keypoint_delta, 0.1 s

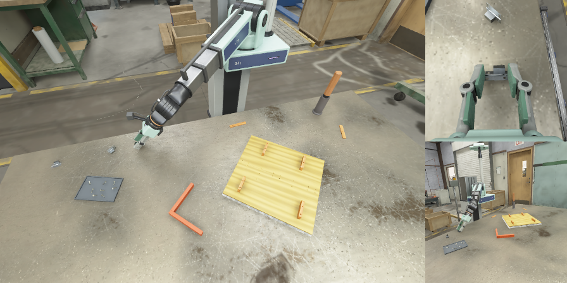R -330 642 527, -68 72 -14, -21 -1 98, 34. Base. Camera 670, -1 77 64, 100 1 0

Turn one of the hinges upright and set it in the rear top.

R522527505465455495467456484
